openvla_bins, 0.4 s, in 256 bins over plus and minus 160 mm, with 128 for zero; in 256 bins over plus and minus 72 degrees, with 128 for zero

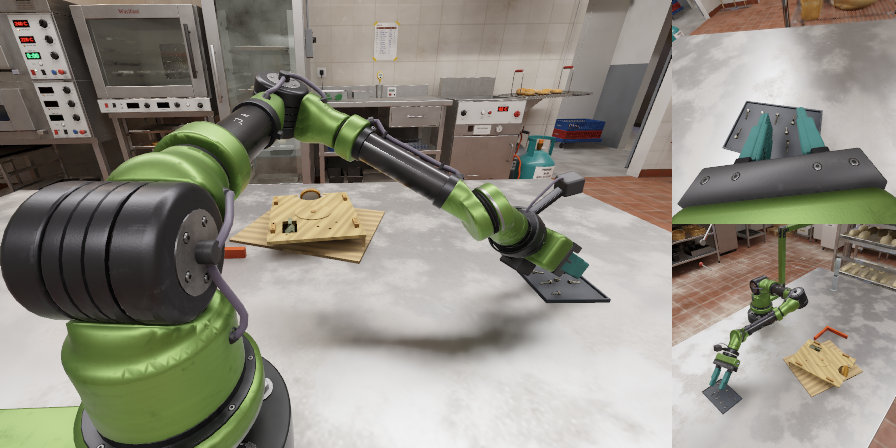R 361 59 496, 81 34 48, 34 39 -85, 36. Camera 314, -1 -90 -43

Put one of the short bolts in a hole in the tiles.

127 134 131 129 130 128 82
